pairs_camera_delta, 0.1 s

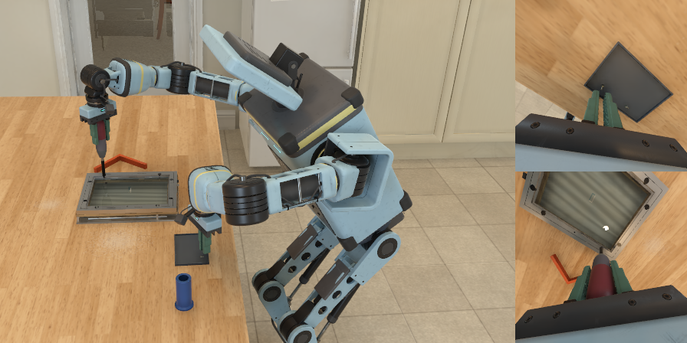R -509 -107 1945, -4 88 48, -61 36 -71, 34. L -149 215 1695, -3 88 48, -55 -42 72, 10. Base. Camera 1043, 4 -88 -48

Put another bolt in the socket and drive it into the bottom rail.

R: position x=+0 y=+2 z=+1 rotation rx=+0.0 ry=+0.0 rz=+0.1 grip=-10 | L: position x=+0 y=+0 z=+0 grip=+1
